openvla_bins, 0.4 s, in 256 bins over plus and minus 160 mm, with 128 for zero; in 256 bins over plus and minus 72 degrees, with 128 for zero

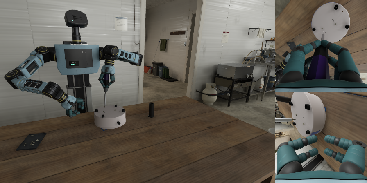R -349 121 1000, 49 59 65, -51 79 -34, 14, tips 19 -15 109, 19 15 109, -19 15 109, -19 -15 109. L -201 -38 1035, -19 96 22, 98 20 -3, 0, tips 20 7 128, 19 -8 129, -19 -7 129, -19 8 129. Base. Camera 1320, 2 -95 -30

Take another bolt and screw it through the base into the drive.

96 138 113 148 160 171 31 128 128 128 128 128 128 128 128 128 128 128 128 124 144 127 134 116 119 0 128 128 128 128 128 128 128 128 128 128 128 128 128 128 128
